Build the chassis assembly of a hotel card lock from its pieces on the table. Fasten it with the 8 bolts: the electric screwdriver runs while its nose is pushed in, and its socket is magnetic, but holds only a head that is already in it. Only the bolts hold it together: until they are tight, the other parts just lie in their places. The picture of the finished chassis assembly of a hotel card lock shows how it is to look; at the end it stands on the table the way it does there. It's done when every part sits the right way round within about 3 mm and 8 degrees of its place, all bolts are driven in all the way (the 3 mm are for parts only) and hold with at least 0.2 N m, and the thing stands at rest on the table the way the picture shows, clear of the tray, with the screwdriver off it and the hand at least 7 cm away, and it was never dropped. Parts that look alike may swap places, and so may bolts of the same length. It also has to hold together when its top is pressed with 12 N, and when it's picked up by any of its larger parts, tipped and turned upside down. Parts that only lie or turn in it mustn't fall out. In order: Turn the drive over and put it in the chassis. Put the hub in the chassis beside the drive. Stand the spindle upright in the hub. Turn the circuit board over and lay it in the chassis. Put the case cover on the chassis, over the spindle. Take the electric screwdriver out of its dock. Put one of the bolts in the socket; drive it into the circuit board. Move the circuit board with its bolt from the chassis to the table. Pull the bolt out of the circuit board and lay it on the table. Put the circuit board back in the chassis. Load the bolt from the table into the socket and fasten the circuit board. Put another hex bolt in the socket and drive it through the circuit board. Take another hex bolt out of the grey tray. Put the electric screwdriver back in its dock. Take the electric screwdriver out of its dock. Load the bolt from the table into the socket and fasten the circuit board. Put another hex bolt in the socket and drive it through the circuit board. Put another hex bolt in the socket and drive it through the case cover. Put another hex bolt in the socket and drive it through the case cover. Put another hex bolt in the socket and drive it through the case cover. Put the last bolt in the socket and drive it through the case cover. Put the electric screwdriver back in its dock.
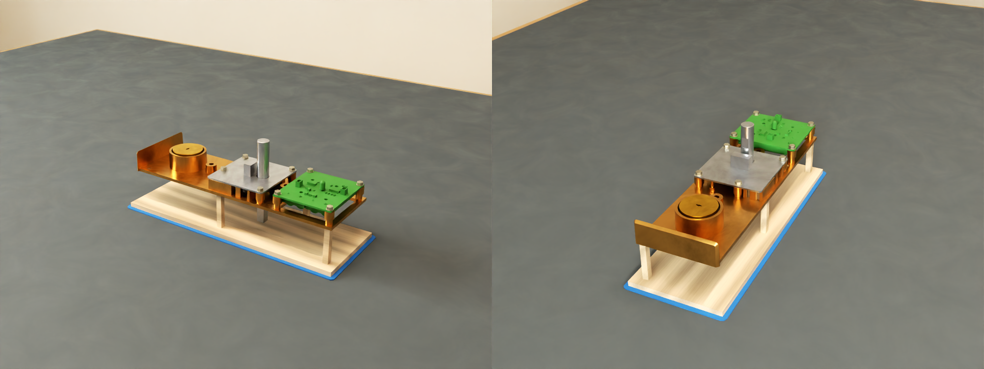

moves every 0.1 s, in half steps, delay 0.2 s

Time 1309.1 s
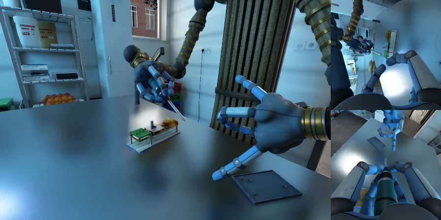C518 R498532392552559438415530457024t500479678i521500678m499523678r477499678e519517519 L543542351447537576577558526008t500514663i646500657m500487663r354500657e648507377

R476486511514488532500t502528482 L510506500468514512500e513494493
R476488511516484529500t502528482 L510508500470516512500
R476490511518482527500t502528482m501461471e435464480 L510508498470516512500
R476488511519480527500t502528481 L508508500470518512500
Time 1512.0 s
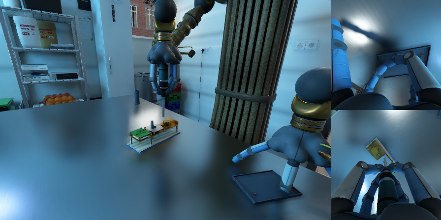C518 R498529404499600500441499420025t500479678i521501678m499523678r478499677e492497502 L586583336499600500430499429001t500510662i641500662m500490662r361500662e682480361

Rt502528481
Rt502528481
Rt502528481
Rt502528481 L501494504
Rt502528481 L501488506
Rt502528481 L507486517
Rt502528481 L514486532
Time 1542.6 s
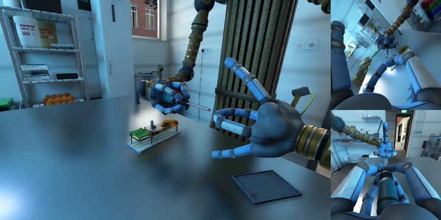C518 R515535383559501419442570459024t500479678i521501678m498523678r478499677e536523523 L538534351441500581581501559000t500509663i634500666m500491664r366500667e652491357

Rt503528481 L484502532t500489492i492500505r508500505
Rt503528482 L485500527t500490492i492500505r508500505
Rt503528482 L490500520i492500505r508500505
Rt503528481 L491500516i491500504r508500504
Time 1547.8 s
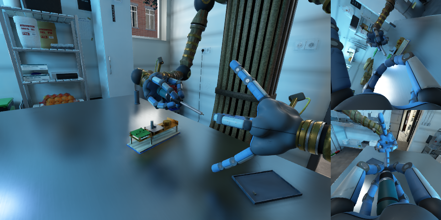C518 R509534387561526425427555460024t500479678i521502678m498523678r478499677e528520525 L539538351443515581580530551000t500508662i645500658m500492662r355500658e655490357

R485488509513490536500t503528481 L507508497467506517500t500492493i498500502m500513488r503500502e511490496
R483488507511490537500t503528481 L507506497467508517500t500501499i503500498m500502497r496500497
R483488507511492535500t503528481 L509506496466510515500t500507501i505500495m500494501
R483488509511492535500t503528481e453482499 L507506497466510515500t500506502i504500496m500493502r495500496
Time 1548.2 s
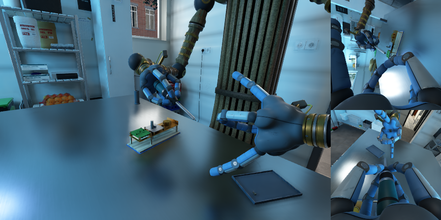C518 R505533388556548432417537458024t500479678i521502678m498523678r478499677e519517524 L541540350443528578577552537000t500507661i642500661m500493661r359500661e659488357

R485488509511490535500t503528481 L507506497468512514500
R485488509513488534500t503528481 L507508497468512514500
R485488507514486532500t503528481 L507508495466512515500e509488494
R485490507516484529500t503528481 L509506496466512515500
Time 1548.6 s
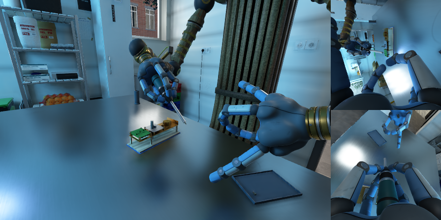C518 R501531390545567441413519455024t500479678i521502678m498523678r478499677e510513524 L543543348446540574572568516007t500513663i645500658m500486663r354500658e662487357

R483490507516482528500t503528481 L509506496468514514500
R485488507518480527500t503528481 L509506496470516512500
R485488507519478527500t503528481 L507506495470516512500
R485488507519478525500t503528481e436446464 L507508497470518512500e504486489
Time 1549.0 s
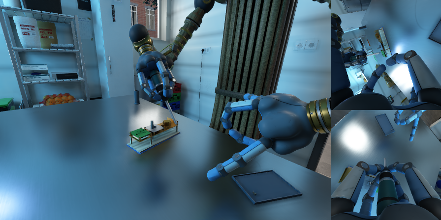C518 R497530391536582456417506445024t500479678i521502678m498523678r478499677e497505519 L545545347448551569564577490008t500513663i646500657m500486663r354500657e665486357

R485490507517480525500t503528481 L507508497469520510500
R485490507517480525500t503528481 L507508497469520510500
R485488507519480527500t503528481 L507506497470518512500
R487488507519478527500t503528481 L509506496470520512500
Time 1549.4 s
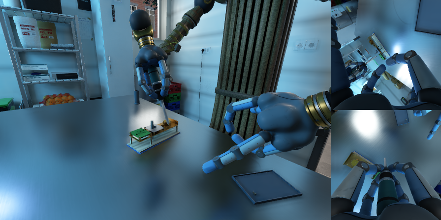C518 R493529392524593473426500432024t500479678i521502678m498523678r478499677e485495511 L546548345453562563553577464008t500513663i646500657m500486663r354500657e666483355

R485490507519478525500t503528481 L509506496469520510500
R485494507517480523500t503528481 L507504497471522510500e504484489
R489500506514484522500t503528481 L508502498473524507500
R491508506511488516500t503528481e487472474 L508500498473524507500
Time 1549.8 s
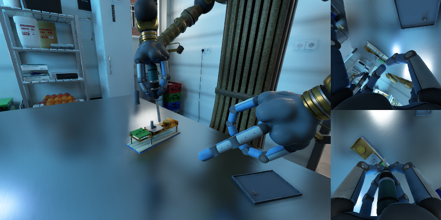C518 R490528394509599490439497421024t500479678i521502678m498523678r478499677e478485503 L548550343456571555539570440008t500513663i646500657m500486663r354500657e669481355

R495514505508492511500t503528481 L507500497473524507500
R497518505t503528481 L507500497473524505500
R499516504500498502500t503528481 L507500497473526505500
R501510504t503528481 L507500497473526505500
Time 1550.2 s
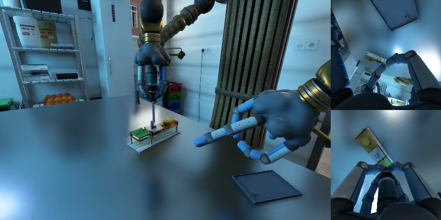C518 R488532394501600496444497417024t500479678i521502678m498523678r478499677e477481500 L550551342462580547522557421008t500513663i646500657m500486663r354500657e670478352

Rt503528481 L507500497474526505500
Rt503528481 L507500497474528505500e499478482
Rt503528481 L507498497476528503500
Rt503528481 L507498497476528501500
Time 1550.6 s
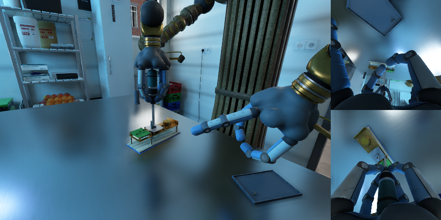C518 R488534394500600496445497417024t500479678i521502678m498523678r478499677e477482500 L552552340467587538501540408008t500513663i646500657m500486663r354500657e671474350

Rt503528481 L507498497476530501500
Rt503528481 L506500499478530500500
Rt503528481 L507498497478530500500
Rt503528481 L507500497478530500500
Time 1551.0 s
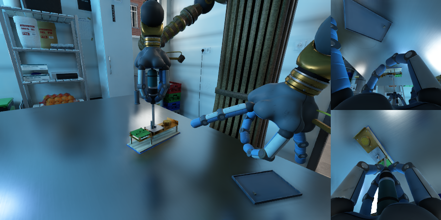C518 R488534394500600496445497417024t500479678i521502678m498523678r478499677e477482500 L554553338474592528479523405008t500513663i646500657m500486663r354500657e670469346

Rt503528481 L507504497477530498500
Rt503528481 L507508497479530498500
Rt503528481 L507512497481530496500
Rt503528481 L507516497480532494500
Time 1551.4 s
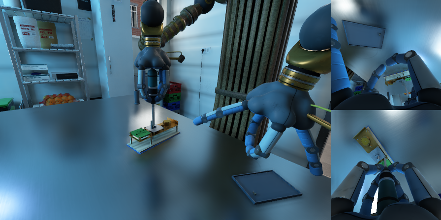C518 R488534394500600496445497417024t500479678i521502678m498523678r478499677e477482500 L555554336480596518457508410008t500513663i646500657m500486663r354500657e669464343

Rt503528481 L507520497480532494500
Rt503528481 L507524497480532494500
Rt503528481 L507526497482532493500e472482483
Rt503528481 L508526498482532493500
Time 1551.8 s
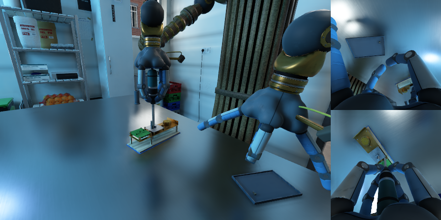C518 R488534394500600496445497417024t500479678i521502678m498523678r478499677e477482500 L557559334488599508437498423008t500513663i646500657m500486663r354500657e665461340

Rt503528481 L507530497483528495500
Rt503528481 L506536499487522496500
Rt503528481 L504544499491516496500
Rt503528481 L502550502493510497500
